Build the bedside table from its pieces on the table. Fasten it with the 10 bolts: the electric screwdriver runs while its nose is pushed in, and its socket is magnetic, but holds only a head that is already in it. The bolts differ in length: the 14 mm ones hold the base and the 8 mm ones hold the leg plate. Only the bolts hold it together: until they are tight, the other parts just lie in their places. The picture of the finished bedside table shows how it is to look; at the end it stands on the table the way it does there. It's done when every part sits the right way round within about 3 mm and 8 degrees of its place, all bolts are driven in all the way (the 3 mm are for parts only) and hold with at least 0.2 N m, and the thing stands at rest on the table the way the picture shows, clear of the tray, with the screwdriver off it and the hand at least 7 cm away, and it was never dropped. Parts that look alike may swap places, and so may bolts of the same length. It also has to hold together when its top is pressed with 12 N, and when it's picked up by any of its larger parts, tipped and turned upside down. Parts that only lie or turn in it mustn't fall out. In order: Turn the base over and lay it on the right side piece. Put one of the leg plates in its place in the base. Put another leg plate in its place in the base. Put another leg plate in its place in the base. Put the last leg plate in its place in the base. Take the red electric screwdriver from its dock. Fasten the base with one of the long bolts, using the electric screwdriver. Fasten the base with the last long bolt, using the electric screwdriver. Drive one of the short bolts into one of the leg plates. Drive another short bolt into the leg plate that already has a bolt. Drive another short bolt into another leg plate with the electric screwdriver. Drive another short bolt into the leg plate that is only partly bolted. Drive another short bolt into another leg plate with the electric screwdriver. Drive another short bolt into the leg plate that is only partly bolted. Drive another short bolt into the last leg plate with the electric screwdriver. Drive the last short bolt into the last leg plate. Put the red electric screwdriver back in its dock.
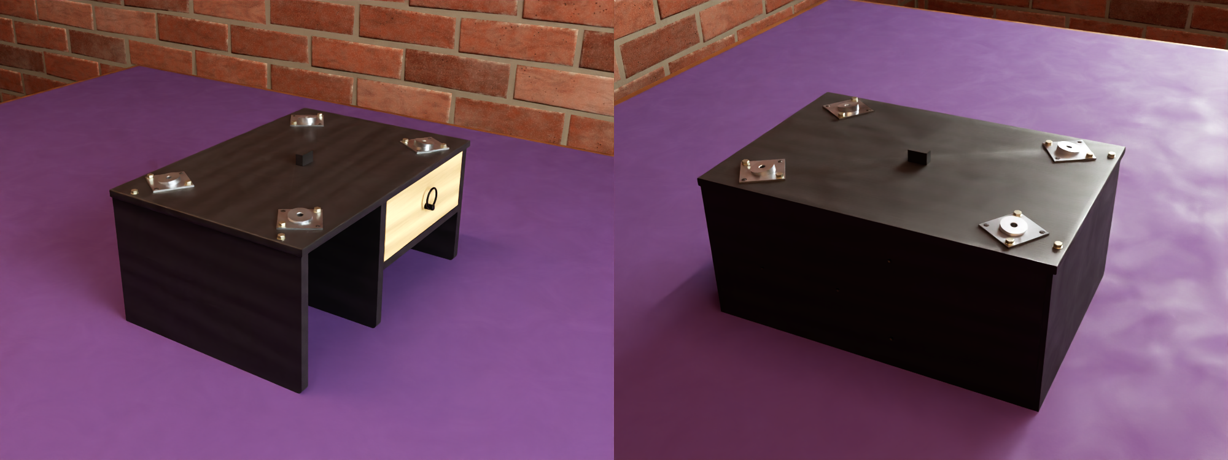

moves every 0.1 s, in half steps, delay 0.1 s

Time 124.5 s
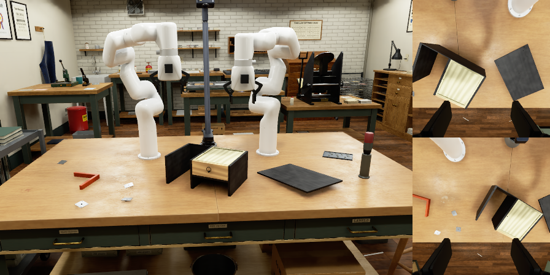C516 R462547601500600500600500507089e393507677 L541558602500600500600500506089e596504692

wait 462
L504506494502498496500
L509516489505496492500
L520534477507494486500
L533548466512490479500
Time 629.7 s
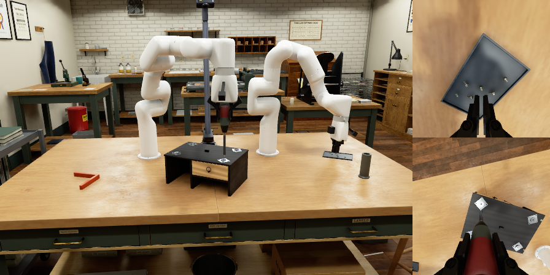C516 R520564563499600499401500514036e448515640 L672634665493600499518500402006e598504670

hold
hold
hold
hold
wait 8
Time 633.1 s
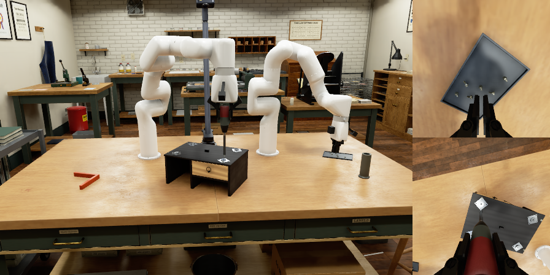C516 R520564563499600499401500514036e448515640 L672634665493600499518500402006e598504670

hold
hold
hold
hold
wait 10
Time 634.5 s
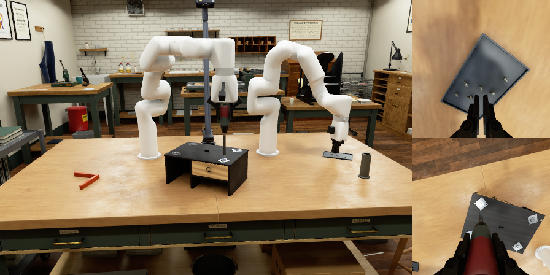C516 R520564563499600499401500514036e448515640 L672634665493600499518500402006e598504670

hold
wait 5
L500502498
R500500498 L498510498
R500502494 L496518498
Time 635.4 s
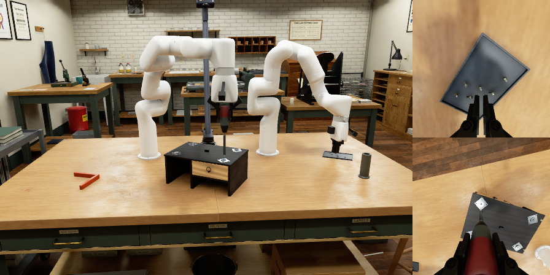C516 R520564563499600499401500514036e448515640 L672634665493600499518500402006e598504669

R500508494 L496518500
R498510494 L498514500
R500508498 L500510500
L498508500
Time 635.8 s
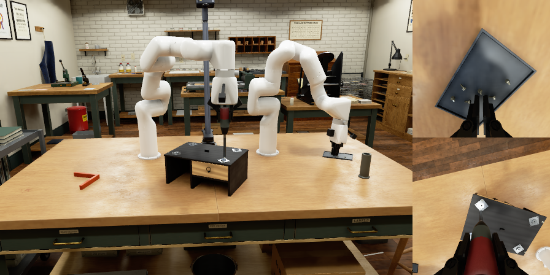C516 R520566561500600499401500514036e449515639 L672638665493600499518500402006e600506664

R500500504 L500506502
L502506502
L506504500
R498498498 L508504501
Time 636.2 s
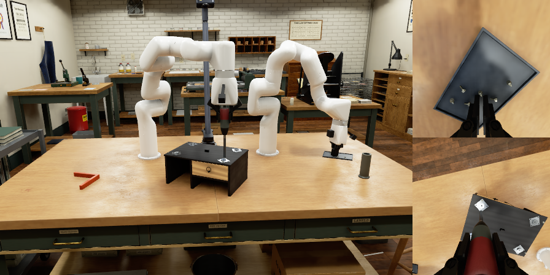C516 R520566562500600498401500514036e448515640 L672639665493600499518500402005e601506663

R500498496 L510504503
R502500494 L510504503
R504500498 L506504502
R504496502 L506504502
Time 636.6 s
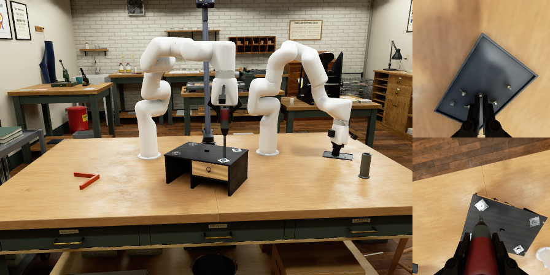C516 R520567561499600499401499514036e449515639 L673639665492600499518500402005e602507662

R502494504
R498496504 L504504502500500498495
R496498502 L504502502
R494498498 L504502502500500500500
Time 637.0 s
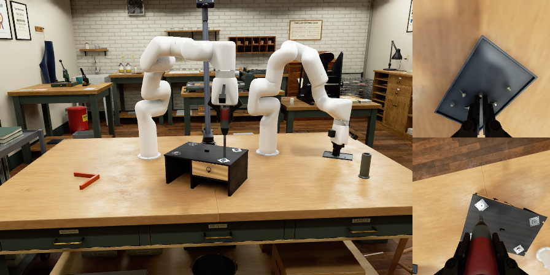C516 R520566562499600498401500514036e449515640 L674639665493600498518500402005e602507662

R498500496
R500500494
R500502498 L500502500
R500502502
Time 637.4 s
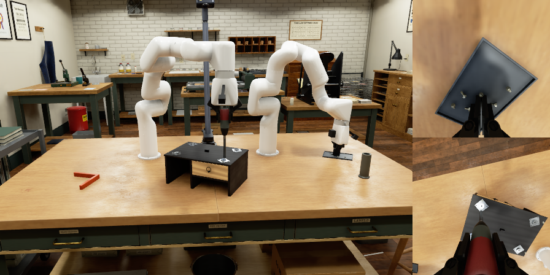C516 R520567561500600500401500514036e449515639 L674639666493600499518500402002e602507661

hold
R500498500498500502500
R500498500
hold
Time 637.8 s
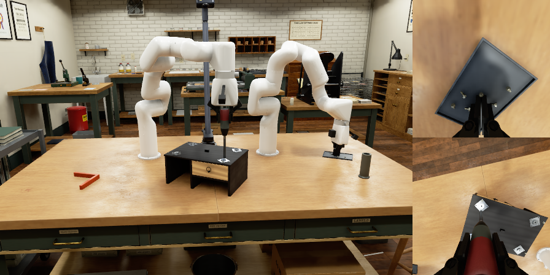C516 R520567561499600499401500514036e449515640 L674639666493600499518500402002e602507661

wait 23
R500500500
R500506500
R500510500
R500514498
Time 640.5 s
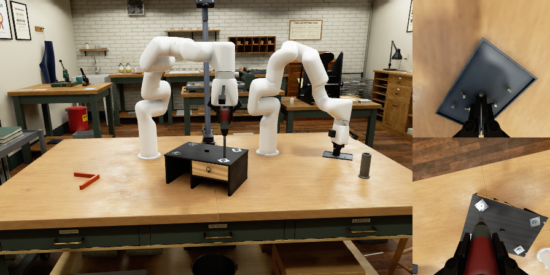C516 R520567561500600499401500514036e448515640 L674639666493600499518500402002e602507661

R500516498
R498516500
hold
hold
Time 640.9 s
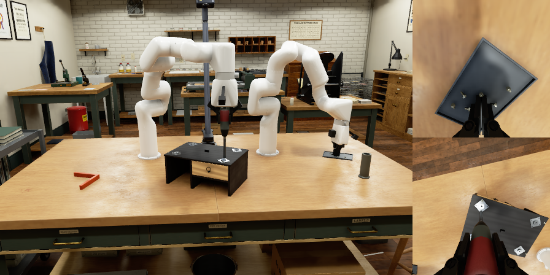C516 R520568561500600499401500514036e448515640 L674639666493600499518500402002e602507661

hold
hold
hold
R500514498
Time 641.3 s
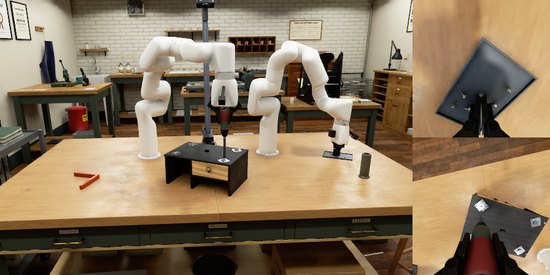C516 R520568561500600499401500514036e448515640 L674639666493600499518500402002e602507661

hold
R500516500
hold
hold
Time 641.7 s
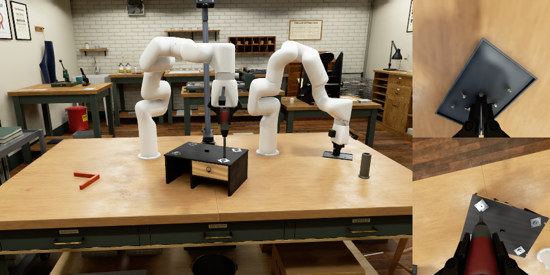C516 R520568561499600499401500514036e448515640 L674639666493600499518500402002e602507661

hold
hold
R498516498
L500496500
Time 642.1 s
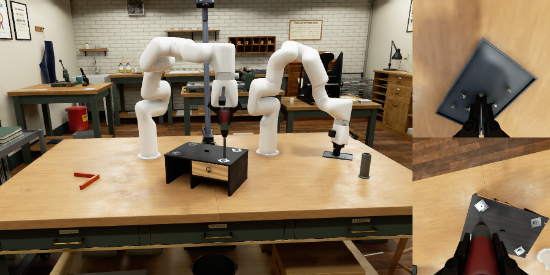C516 R520568561499600499401500514036e448515640 L674639666493600499518500402002e602507661

L500486498
R500514500 L497472488500506502500
R500516500 L490464471500516506500
L479466452499528510500
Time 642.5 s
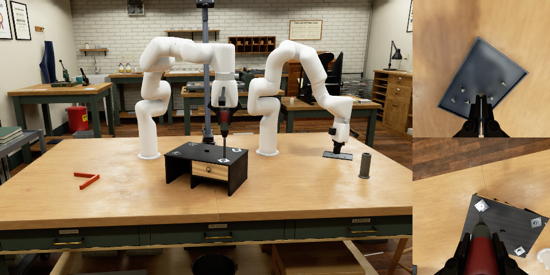C516 R520569561499600499401500514036e448515640 L673635663492600498515500401002e600505665

L471474434501540516500
L462478419499550518500
L456480413497552520500
R500516500 L449482410494554522500
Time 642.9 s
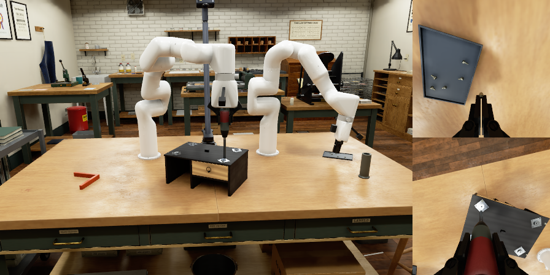C516 R520569561499600499401500513036e448515640 L665629646479598502478498402002e597504669

L442484411494554522500
L438484419492552521500
L434482419490552523500
L427484424488552525500
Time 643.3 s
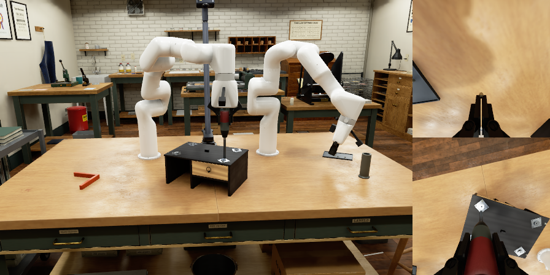C516 R520569561499600499401500514036e448515640 L654625630468594508446489416002e596505665

L423486432486552527500
L420486440484550527500
L416484442482550527500
L414484449480548529500
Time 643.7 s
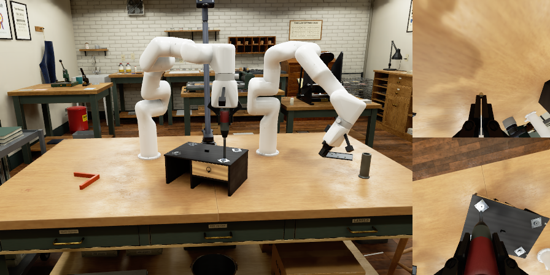C516 R520569561499600499401500514036e448515640 L636622615454588514422468446002e594506660

L413484455478546528500
L407484461476546530500
L404484465474546530500
L402486473472546532500
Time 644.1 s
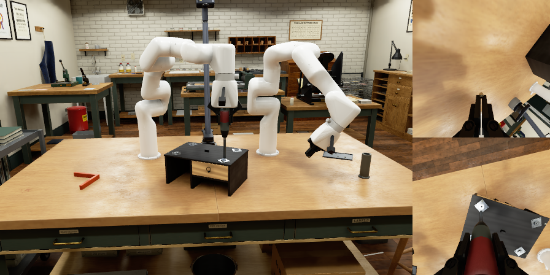C516 R520569561499600499401500514036e448515640 L613618605441578519419442488002e592506657

L399486478472544532500
L403488487470542532500
L400488491467542534500
L402488499467538536500
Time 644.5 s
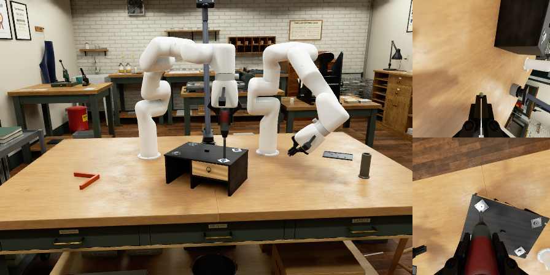C516 R520569561499600499401500514036e448515640 L594615602431569523435428524002e591506657

L399488507465536536500
L401488515463534535500
L400486521461534537500
L406486529459532537500
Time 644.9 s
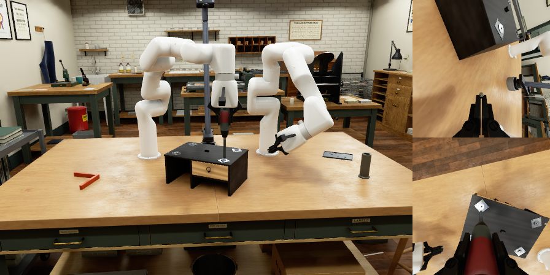C516 R520569561499600499401500514036e448515640 L572612604422556527468426559002e589506658

L407490535459530537500
L413492542459526539500
L414492546457524539500
L420492548455522539500
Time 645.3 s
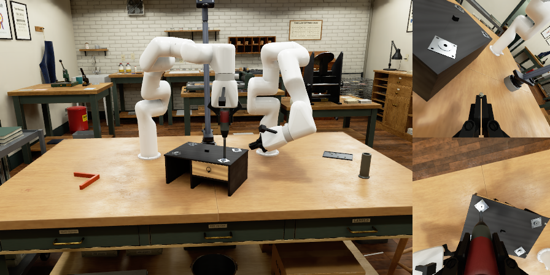C516 R520569561499600499401500514036e448515640 L552610612414541530503445583002e587505660

L424494552457522537500
L432496549461516533500
L443498540470512526500
L462500525483506515500
